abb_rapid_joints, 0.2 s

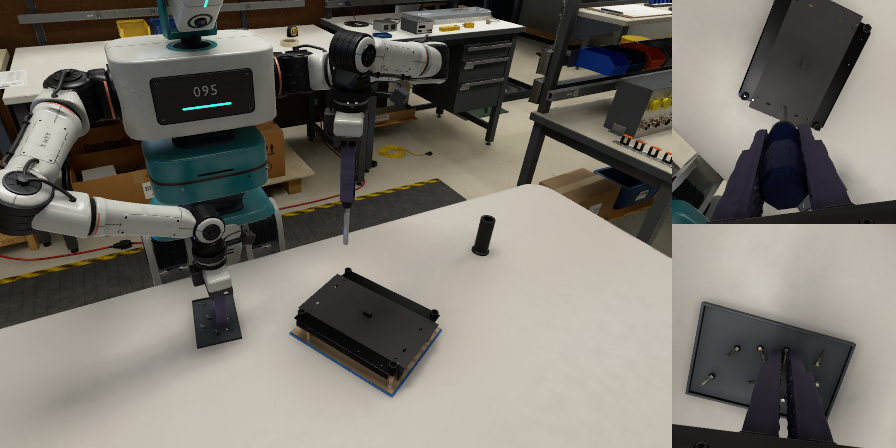R joints 81 21 -116 112 -111 66 7, 323 -66 15, 0 0 -100, 100 0 0, 7. L joints 104 46 -81 109 -75 104 -55, 410 196 334, 1 0 -100, 87 -50 0, 29. Torso joints 392. Base. Camera 1091 -165 782, -74 37 -57, 43 90 2
T_ROB_R: MoveAbsJ [80.6,21.4,-116.3,112.0,-110.7,66.4,6.9], vmax, fine, tool0;
T_ROB_R: g_MoveTo 6.8;
T_ROB_L: MoveAbsJ [103.6,46.2,-81.3,108.9,-74.8,104.1,-54.5], vmax, fine, tool0;
T_ROB_L: g_MoveTo 28.6;
Set_torso [392.2];
Set_base [0.0,0.0,0.0];

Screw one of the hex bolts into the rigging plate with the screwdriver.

T_ROB_R: MoveAbsJ [80.4,21.2,-116.5,111.8,-110.8,66.3,6.9], vmax, fine, tool0;
T_ROB_R: g_MoveTo 8.5;
T_ROB_L: MoveAbsJ [103.6,46.2,-81.2,108.8,-74.7,104.3,-54.6], vmax, fine, tool0;
T_ROB_L: g_MoveTo 0.0;
Set_base [0.1,0.0,0.0];
